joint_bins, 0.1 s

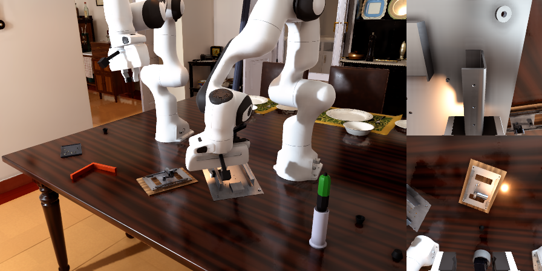R joints 18 -10 12 118 11 66 -149, 503 -72 421, 1 18 -98, -9 -98 -18, 30. L joints 4 2 7 148 19 38 47, 464 264 138, -15 -18 -97, 78 -62 -1, 12. Camera 1250 854 632, -73 -59 -35, -63 78 -2

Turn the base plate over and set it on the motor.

128 128 128 128 128 128 128 96 127 129 128 122 145 142 129 0
